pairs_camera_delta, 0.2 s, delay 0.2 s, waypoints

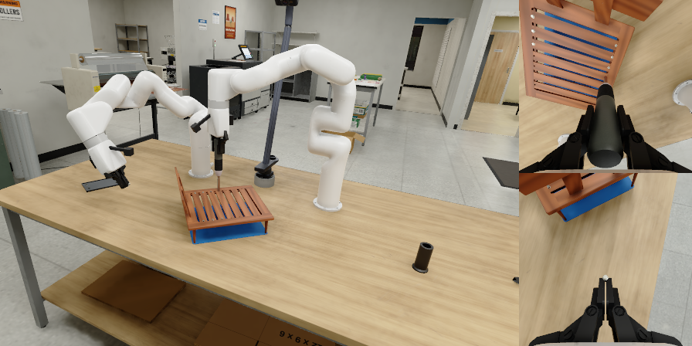R -494 29 1139, 44 86 26, -18 37 -91, 2. L -158 -102 1212, -5 92 38, -58 -34 74, 31. Camera 646, 5 -92 -38

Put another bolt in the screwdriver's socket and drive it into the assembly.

R: position x=+4 y=-3 z=-3 rotation rx=+0.1 ry=-0.2 rz=-0.2 grip=-2 | L: position x=+1 y=+4 z=+1 rotation rx=-0.1 ry=+0.2 rz=+1.2 grip=-31
